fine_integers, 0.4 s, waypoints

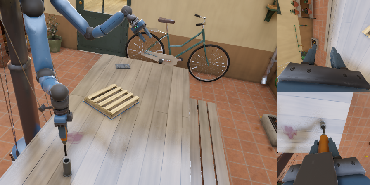R 286 -656 286, 3 -6 -100, 0 -100 6, 30. L 741 38 544, 69 -18 -70, -64 29 -71, 44. Base. Camera 480 -1478 1065, 14 83 -54, 99 -9 12
28639,-65593,28605,30817,35,513,3005,74132,3848,54382,-14018,20689,-7979,4421,0,0,0

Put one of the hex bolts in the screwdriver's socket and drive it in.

28647,-65592,29051,30756,56,437,82,74141,3869,54369,-14020,20690,-7985,4421,0,2,0
